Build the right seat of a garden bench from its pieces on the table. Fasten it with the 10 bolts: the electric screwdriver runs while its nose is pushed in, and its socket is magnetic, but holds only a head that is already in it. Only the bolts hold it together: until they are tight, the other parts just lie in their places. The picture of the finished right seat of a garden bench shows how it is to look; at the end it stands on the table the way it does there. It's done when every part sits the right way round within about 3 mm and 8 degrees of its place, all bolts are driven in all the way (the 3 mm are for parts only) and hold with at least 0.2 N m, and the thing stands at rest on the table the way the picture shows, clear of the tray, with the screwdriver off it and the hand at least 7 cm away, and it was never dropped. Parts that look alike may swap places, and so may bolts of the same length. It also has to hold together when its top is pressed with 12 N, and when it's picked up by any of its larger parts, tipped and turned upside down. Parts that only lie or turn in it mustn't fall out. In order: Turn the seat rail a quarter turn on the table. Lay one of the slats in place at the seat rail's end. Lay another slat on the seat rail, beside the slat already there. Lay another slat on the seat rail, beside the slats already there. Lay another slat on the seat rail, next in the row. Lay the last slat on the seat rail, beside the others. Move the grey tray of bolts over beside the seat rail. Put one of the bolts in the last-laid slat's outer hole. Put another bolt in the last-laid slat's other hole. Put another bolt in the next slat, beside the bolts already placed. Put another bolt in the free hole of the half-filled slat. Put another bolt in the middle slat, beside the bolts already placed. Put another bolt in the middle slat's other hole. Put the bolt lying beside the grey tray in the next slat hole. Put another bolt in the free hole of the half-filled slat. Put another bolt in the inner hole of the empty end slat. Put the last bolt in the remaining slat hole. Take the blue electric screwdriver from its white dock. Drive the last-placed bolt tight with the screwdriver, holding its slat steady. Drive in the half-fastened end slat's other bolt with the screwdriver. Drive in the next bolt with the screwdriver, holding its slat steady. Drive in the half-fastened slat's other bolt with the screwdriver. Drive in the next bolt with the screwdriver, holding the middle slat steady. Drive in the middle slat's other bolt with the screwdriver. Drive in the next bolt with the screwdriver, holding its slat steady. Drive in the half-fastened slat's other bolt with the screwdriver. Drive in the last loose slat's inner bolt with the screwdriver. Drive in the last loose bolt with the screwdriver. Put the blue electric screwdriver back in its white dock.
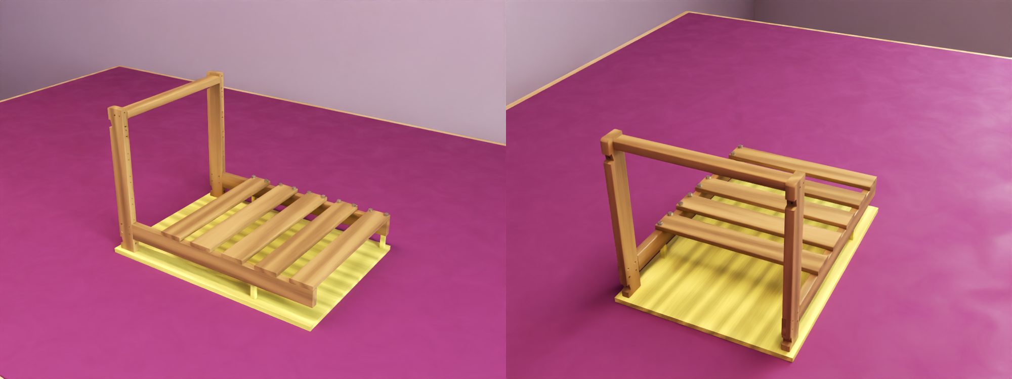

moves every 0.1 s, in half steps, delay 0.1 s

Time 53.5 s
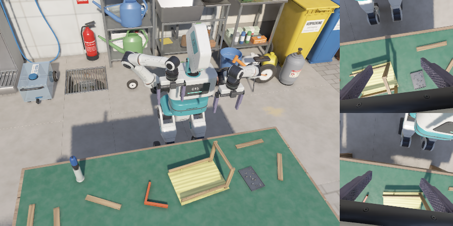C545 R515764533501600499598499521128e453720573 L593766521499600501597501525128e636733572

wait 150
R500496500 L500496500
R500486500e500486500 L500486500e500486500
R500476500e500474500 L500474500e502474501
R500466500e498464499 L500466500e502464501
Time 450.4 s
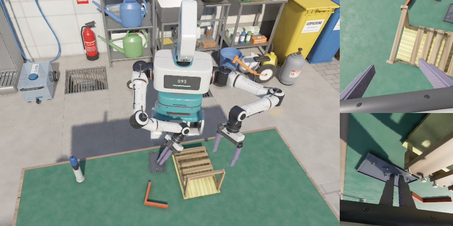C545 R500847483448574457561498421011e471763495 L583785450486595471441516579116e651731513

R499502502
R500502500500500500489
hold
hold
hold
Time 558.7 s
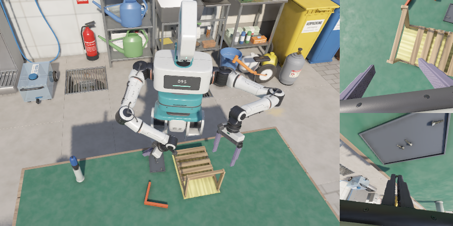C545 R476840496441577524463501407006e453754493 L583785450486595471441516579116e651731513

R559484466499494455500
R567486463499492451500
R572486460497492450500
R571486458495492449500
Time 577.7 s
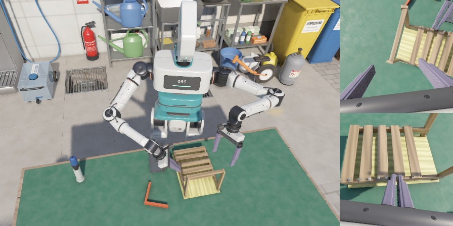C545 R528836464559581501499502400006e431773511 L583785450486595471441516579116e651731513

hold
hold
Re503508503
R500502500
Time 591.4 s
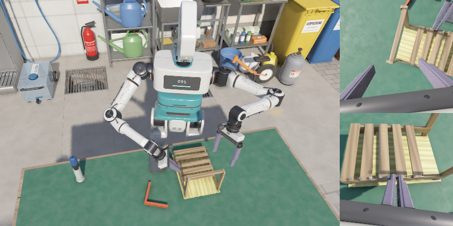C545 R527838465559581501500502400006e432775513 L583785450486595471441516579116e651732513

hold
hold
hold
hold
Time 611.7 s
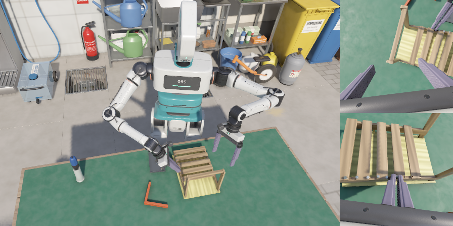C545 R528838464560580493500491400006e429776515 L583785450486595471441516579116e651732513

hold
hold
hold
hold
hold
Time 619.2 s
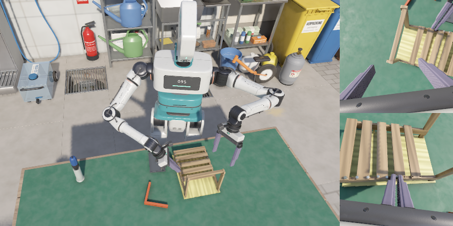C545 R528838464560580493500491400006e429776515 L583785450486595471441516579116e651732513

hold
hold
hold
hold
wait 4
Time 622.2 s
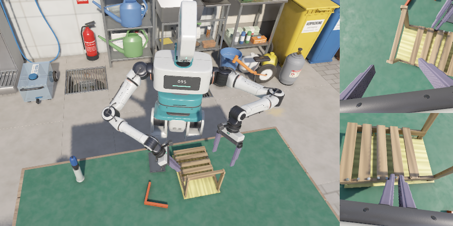C545 R527834464560580493497493400011e429775514 L583785450486595471441516579116e651732513

R484484509529528502500
R476490515539540504500
R472498519545548506500
R470504523549550507500
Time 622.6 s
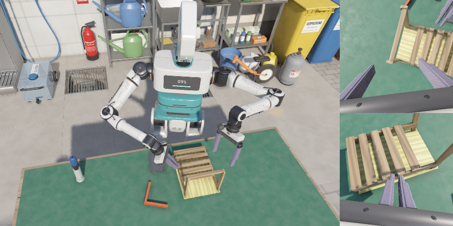C545 R523831467557582498472517405011e427773514 L583785450486595471441516579116e651732513

R470506525550552510500
R468506524547554511500
R468504523546554513500
R469506521546556515500
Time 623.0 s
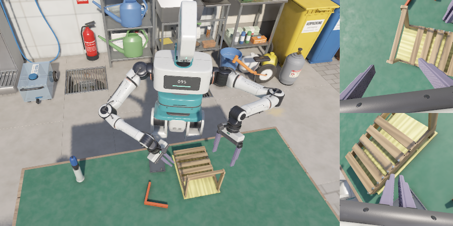C545 R516832473552585507437544436011e424772516 L583785450486595471441516579116e651732513

R470508519543556516500
R472508519543556516500
R472506519543556518500
R470506519542556519500
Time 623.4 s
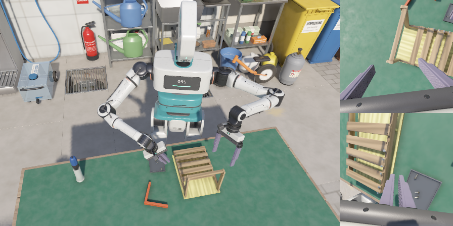C545 R510833478546587515413548486011e423771516 L583785450486595471441516579116e651732513

R467506520541558521500
R467506520539558523500
R469506521539556523500
R469508521536556524500
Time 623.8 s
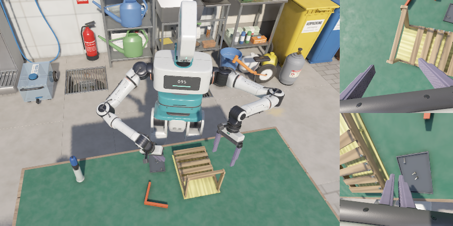C545 R504834483540589523413530539011e422770517 L583785450486595471441516579116e651732513

R472510519532552524500
R479516516527542520500
R485522512520532516500
R490526509512520509500
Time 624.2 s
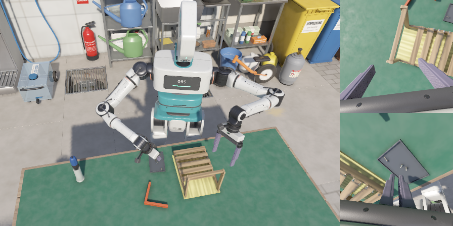C545 R499837486535589529431504572011e421770518 L583785450486595471441516579116e651732513

R494524506507510505500
R495520502
R498512499
R500504500
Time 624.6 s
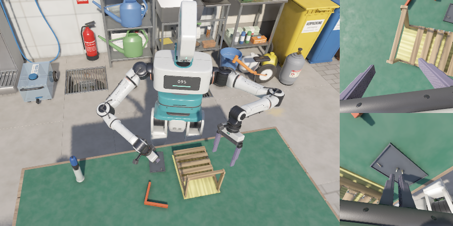C545 R498841487535589531436498577011e421771518 L583785450486595471441516579116e651732513

hold
R500500500
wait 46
R500504500504500495500
R498506499508500490500
R497510497514500484500
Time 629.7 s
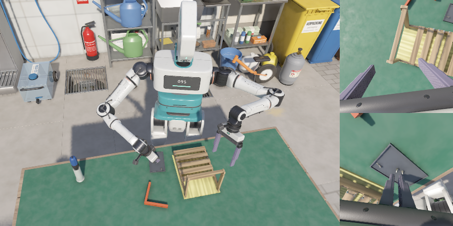C545 R498842487536588532436498577011e421772518 L583785450486595471441516579116e651732513

R499514497519500477500
R499516497520502473500
R498512499519502477500
R500512500512500485500
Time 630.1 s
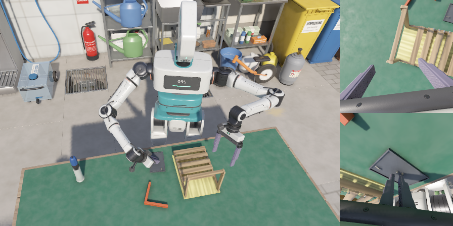C545 R497844486549576543436499577011e424776519 L583785450486595471441516579116e651732513

R500510500506500494500
R500508500503500499500
R503506503
R503504503
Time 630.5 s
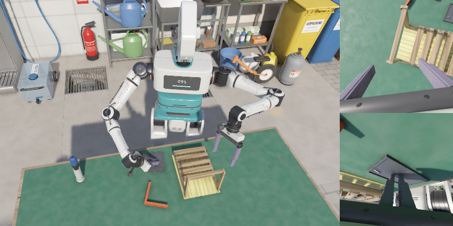C545 R497846486555569548436498577011e428778518 L583785450486595471441516579116e651732513

R501502503500500500500
hold
R500500500500500500489
hold
hold
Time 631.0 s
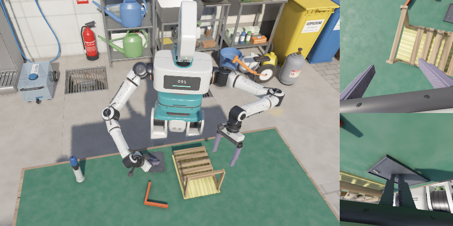C545 R497847487555569548436498576011e428778518 L583785450486595471441516579116e651732513

hold
hold
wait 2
R502496501
R502490501
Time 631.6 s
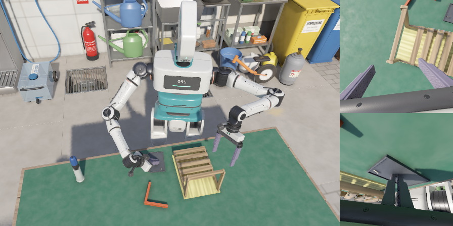C545 R497847487555569548436498576006e428778518 L583785450486595471441516579116e651732513

R500480500498500499500
R501470498497496497500
R506468494490488492500
R513470488479480486500
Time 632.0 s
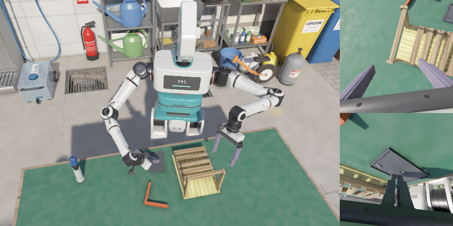C545 R498842487555569547434501575006e426777518 L583785450486595471441516579116e651732513

R519476482469472480500
R525480479460462475500
R530484477455456473500
R532486476450454473500
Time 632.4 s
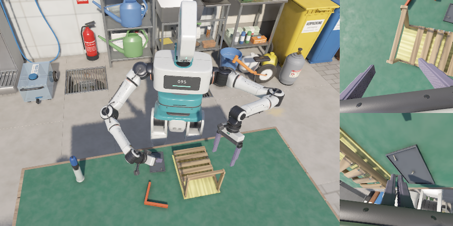C545 R502837483555572543420530552006e426776517 L583785450486595471441516579116e651732513

R534486476450452473500
R534488476449452475500
R533486474449450475500
R531484473449450477500
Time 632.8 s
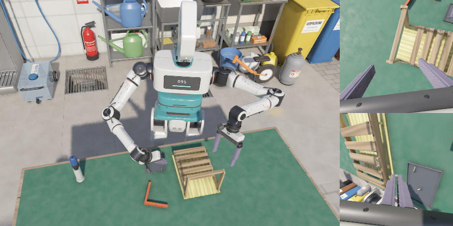C545 R509835478555576534418558503006e429776515 L583785450486595471441516579116e651732513

R531486473448450479500
R530486475450448480500
R531484473449448482500
R532484471449448483500
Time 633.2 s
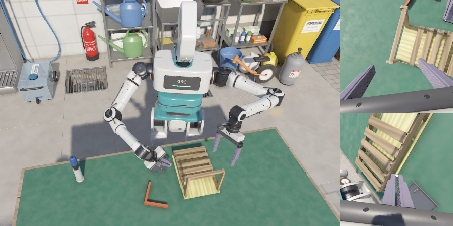C545 R515832471556579526438560449006e432775512 L583785450486595471441516579116e651732513

R532486471450448486500
R532486471449446488500
R532486471449446488500
R532488476451448489500
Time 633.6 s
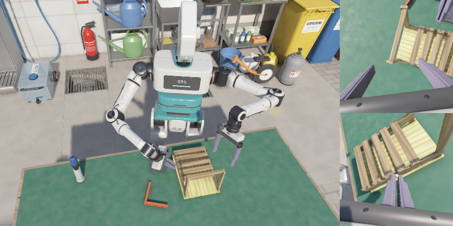C545 R522829464555582517474536411006e436774509 L583785450486595471441516579116e651732513

R529494479456452492500
R525500484462460495500
R517512487472472496500
R509520493484482496500
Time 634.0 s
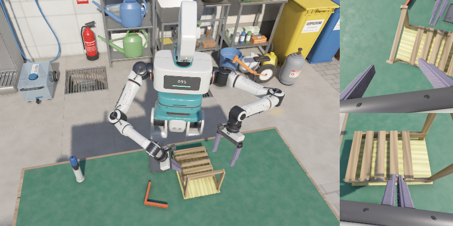C545 R528828459555583510508506401006e440774507 L583785450486595471441516579116e651732513

R504524495492492499500
R503524499
R499518502500500500500
R499512502
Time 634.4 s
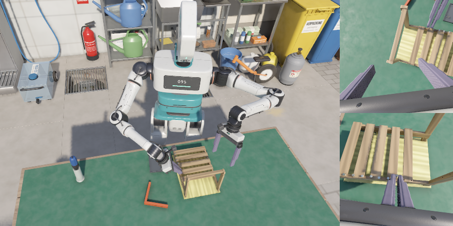C545 R529833458555583508514501401006e441775507 L583785450486595471441516579116e651732513

hold
R500502500
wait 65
R500502500
R497504501
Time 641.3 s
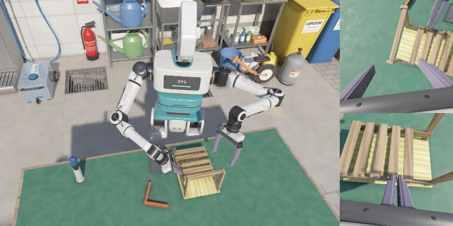C545 R529834458555583508514501401006e441776507 L583785450486595471441516579116e651732513

R498504499
R497506497
R497506497
R498504499
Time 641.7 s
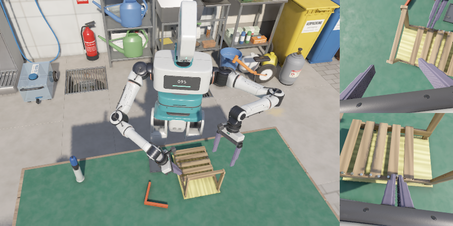C545 R529835458555583508514501401006e441776507 L583785450486595471441516579116e651732513

R499504502
R499506502
R500508500
R501508498
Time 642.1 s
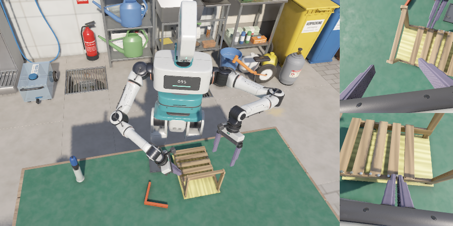C545 R529836458555583508514501401006e441777508 L583785450486595471441516579116e651732513

R500500500
hold
hold
hold
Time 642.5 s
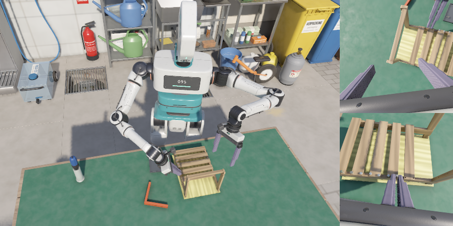C545 R529837458555583508514501401006e441777508 L583785450486595471441516579116e651732513

hold
hold
hold
hold
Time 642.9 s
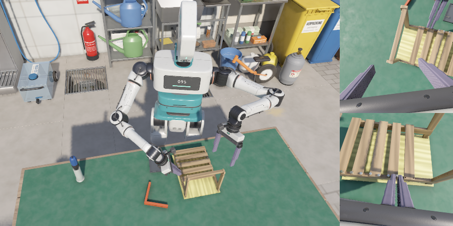C545 R529837458555583508514501401006e441777508 L583785450486595471441516579116e651732513

hold
hold
hold
hold
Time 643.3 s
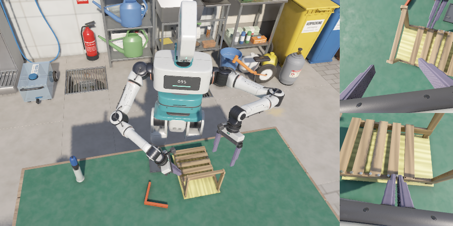C545 R529837458555583508514501401006e441777508 L583785450486595471441516579116e651732513

hold
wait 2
R501500498
hold
R501500498
